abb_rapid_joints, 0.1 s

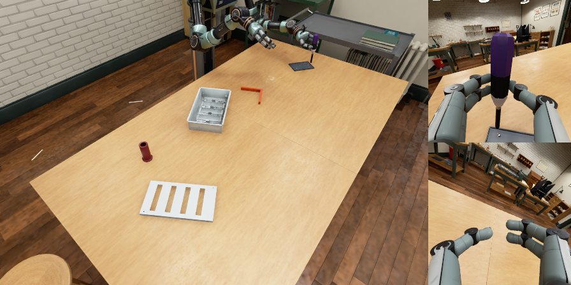R joints 30 29 106 16 -67 74, 701 -400 364, 92 -14 -36, 6 -87 49, 20, tips 0 -19 129, 12 18 131, -12 18 131. L joints 12 5 89 58 -31 27, 693 171 165, 90 -41 -14, -43 -89 -17, 24, tips 0 21 145, 12 -20 146, -12 -20 146. Torso joints 689. Base. Camera 1206 -1407 877, -45 52 -72, 76 65 -1
T_ROB_R: MoveAbsJ [30.0,29.3,105.6,16.1,-66.6,73.6], vmax, fine, tool0;
T_ROB_R: g_MoveTo 19.5;
T_ROB_R: Set_thumb [0.0,-19.1,129.0];
T_ROB_R: Set_index [11.5,17.6,130.8];
T_ROB_R: Set_middle [-11.5,17.5,130.8];
T_ROB_L: MoveAbsJ [11.8,4.6,88.7,58.2,-30.7,26.9], vmax, fine, tool0;
T_ROB_L: g_MoveTo 24.2;
T_ROB_L: Set_thumb [0.0,21.4,145.3];
T_ROB_L: Set_index [11.5,-19.9,146.5];
T_ROB_L: Set_middle [-11.5,-19.8,145.8];
Set_torso [689.1];
Set_base [0.0,0.0,0.0];

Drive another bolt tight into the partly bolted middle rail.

T_ROB_R: MoveAbsJ [30.0,29.3,105.7,16.1,-66.5,73.6], vmax, fine, tool0;
T_ROB_R: Set_thumb [0.0,-18.4,129.0];
T_ROB_R: Set_index [11.5,17.2,130.7];
T_ROB_R: Set_middle [-11.5,17.2,130.8];
T_ROB_L: MoveAbsJ [12.6,6.6,88.1,67.0,-37.3,12.6], vmax, fine, tool0;
T_ROB_L: g_MoveTo 9.7;
T_ROB_L: Set_thumb [0.0,-1.4,135.4];
T_ROB_L: Set_index [11.5,0.0,138.6];
T_ROB_L: Set_middle [-11.5,-2.8,139.6];
